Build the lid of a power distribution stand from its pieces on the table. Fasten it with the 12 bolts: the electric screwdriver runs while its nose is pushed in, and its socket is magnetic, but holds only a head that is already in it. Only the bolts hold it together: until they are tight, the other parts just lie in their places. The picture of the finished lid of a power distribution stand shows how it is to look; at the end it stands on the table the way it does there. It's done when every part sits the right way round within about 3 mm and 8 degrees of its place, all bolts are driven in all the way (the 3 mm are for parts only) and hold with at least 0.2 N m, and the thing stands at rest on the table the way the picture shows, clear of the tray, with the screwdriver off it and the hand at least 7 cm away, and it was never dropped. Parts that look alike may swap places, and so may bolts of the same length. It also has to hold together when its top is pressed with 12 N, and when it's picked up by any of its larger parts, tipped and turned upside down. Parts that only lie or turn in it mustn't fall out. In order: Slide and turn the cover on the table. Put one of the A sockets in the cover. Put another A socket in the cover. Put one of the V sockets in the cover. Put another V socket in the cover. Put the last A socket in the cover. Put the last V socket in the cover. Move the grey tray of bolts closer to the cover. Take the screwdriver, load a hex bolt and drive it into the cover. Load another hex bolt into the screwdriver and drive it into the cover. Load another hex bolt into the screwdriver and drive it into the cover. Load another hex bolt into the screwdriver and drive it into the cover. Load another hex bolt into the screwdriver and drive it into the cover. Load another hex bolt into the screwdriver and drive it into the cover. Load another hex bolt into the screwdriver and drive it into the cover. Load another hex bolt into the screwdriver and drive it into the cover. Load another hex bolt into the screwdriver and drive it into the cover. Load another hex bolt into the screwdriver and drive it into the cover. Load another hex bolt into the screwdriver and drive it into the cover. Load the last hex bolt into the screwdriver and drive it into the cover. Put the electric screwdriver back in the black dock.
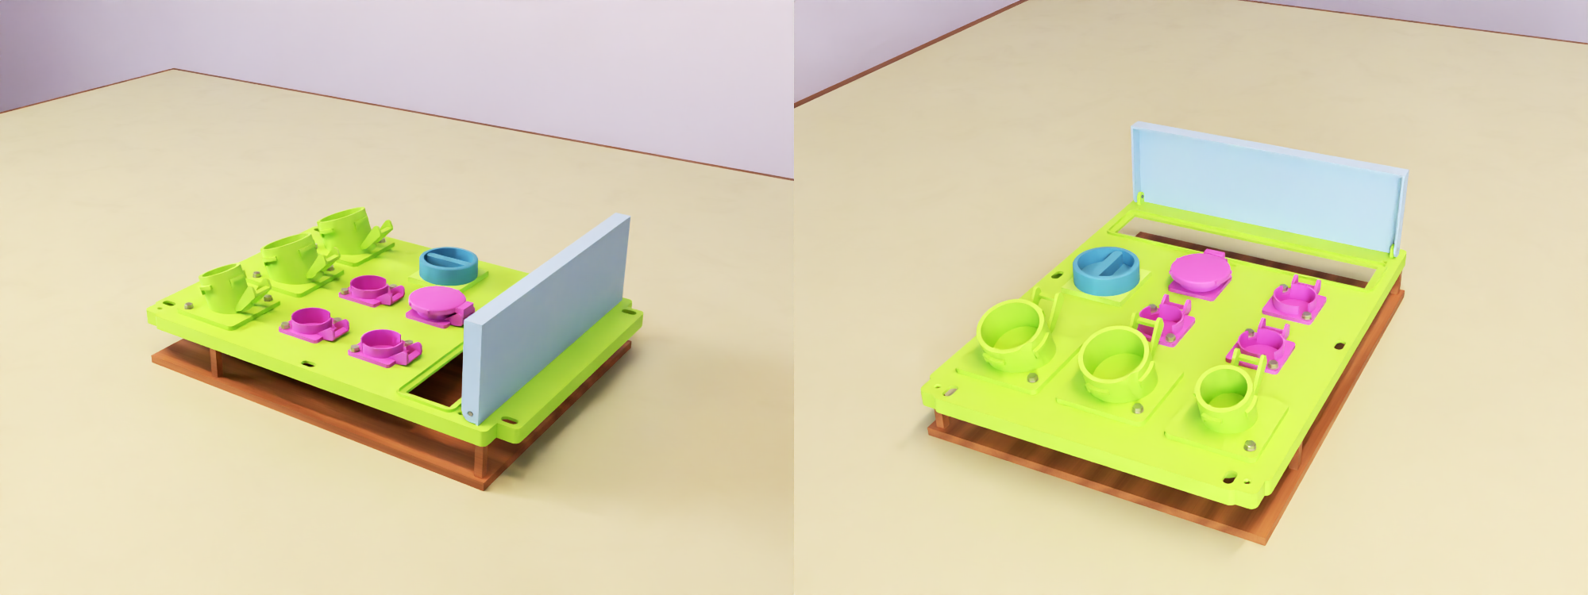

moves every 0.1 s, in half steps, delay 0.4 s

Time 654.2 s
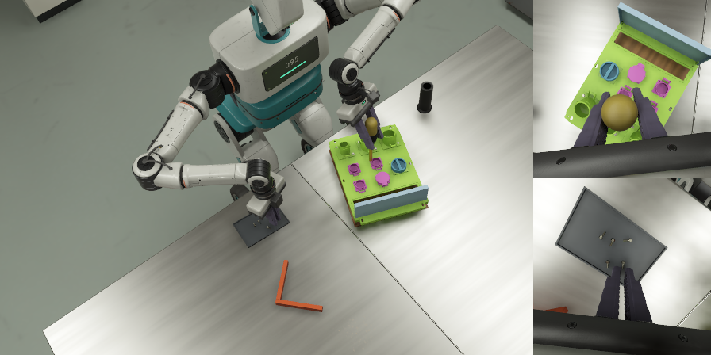C558 R449909463504600498555500584008e372843473 L527875503529592476436500423035e555796575

hold
hold
L500510500
hold
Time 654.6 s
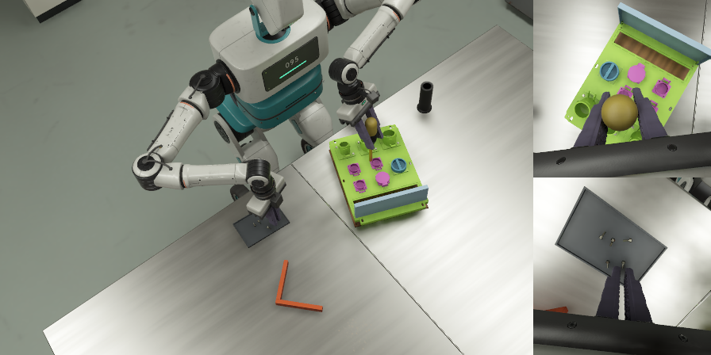C558 R449909463504600498555500584008e372843473 L527875504530592475436500423035e555796575

hold
hold
hold
hold
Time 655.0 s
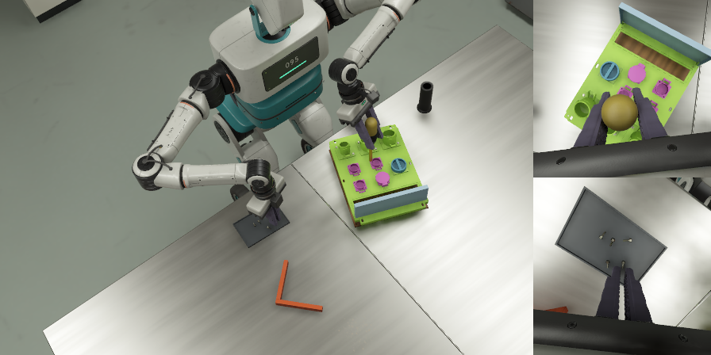C558 R449909463504600498555500584008e372843473 L527875504530592476436500423035e555796575

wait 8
R500506500 L500506500500498500500
R500514500 L501498502500494500500
R498518501 L501494502500494500500
R498516501 L501496502500496500500
R500510500499500498492 L501496502500496500500
L500492500
